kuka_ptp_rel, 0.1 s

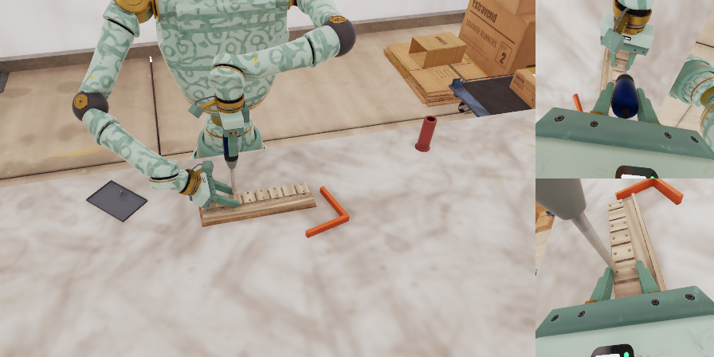R joints 49 35 -67 81 121 -57 120, 472 -61 792, -1 81 -59, 100 1 0, 40. L joints 97 3 -94 84 122 -102 23, 459 -53 964, 0 -2 -100, -100 -1 0, 37. Torso joints 318. Base. Camera 1365 -165 1711, -71 16 -69, 22 98 0

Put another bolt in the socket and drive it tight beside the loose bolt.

R: GRIP(0.4)
L: PTP_REL {A1 -0.15, A2 0.01, A3 -0.05, A4 0.04, A5 -0.19, A6 0.10, A7 -0.01}
L: GRIP(27.0)
